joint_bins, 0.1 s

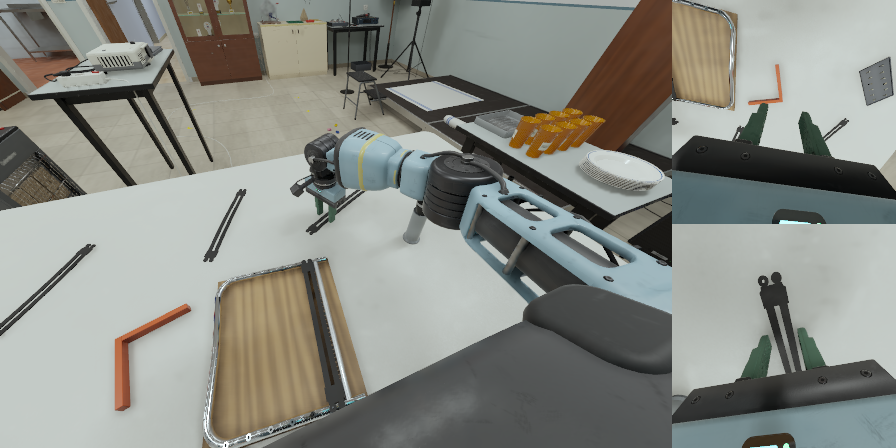R joints 111 15 -92 46 -93 81 -87, 673 -172 21, 1 1 -100, 88 48 1, 38. L joints 140 68 -82 120 111 -109 50, 399 328 287, -1 0 -100, 10 100 0, 44. Torso joints 360. Base. Head -21 47. Camera 205 -28 501, 64 -24 -73, -35 -94 0

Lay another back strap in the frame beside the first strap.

127 128 128 128 128 127 128 88 128 128 128 128 128 128 128 102 128 128 128 128 128 128
